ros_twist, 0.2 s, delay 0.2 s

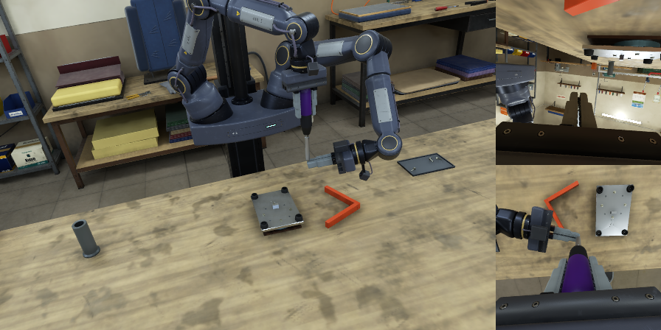R 490 84 284, 0 0 -100, 0 -100 0, 32. L 494 94 117, -33 -92 -20, 94 -34 -1, 2. Base. Camera 1398 -246 688, -85 14 -50, 23 97 -12

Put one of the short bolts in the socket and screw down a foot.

right_twist: {linear: {x: -0.004, y: 0.002, z: 0.012}, angular: {x: 0.00, y: 0.00, z: 0.00}}
right_gripper: {position: 0.000}
left_twist: {linear: {x: 0.000, y: 0.000, z: 0.000}, angular: {x: 0.00, y: 0.00, z: 0.00}}
left_gripper: {position: 0.000}
cmd_vel: {linear: {x: 0.000, y: 0.000}, angular: {z: 0.00}}
